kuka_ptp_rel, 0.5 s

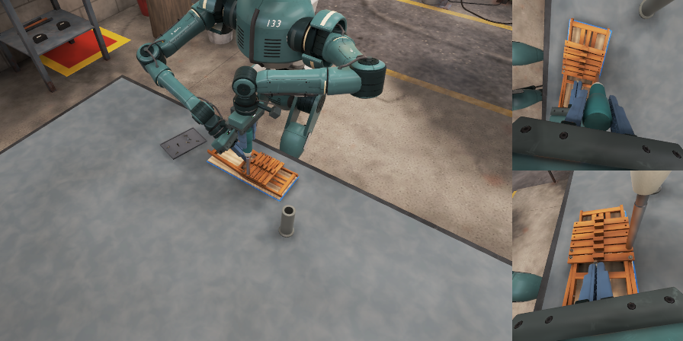R joints 71 18 -97 95 -84 36 -35, 378 128 809, -13 73 -68, 99 17 0, 2. L joints 110 44 -104 108 -77 85 -28, 431 174 960, -1 1 -100, 100 1 -1, 34. Torso joints 337. Base. Camera 1038 621 1704, -53 -37 -76, -57 82 0

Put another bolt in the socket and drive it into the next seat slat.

R: PTP_REL {A1 -0.08, A2 -0.02, A3 -0.01, A4 -0.09, A5 0.02, A6 -0.02, A7 -0.11}
R: GRIP(0.1)
L: PTP_REL {A1 2.30, A2 -0.54, A3 0.96, A4 -1.42, A5 2.48, A6 2.19, A7 -0.76}
L: GRIP(0.0)
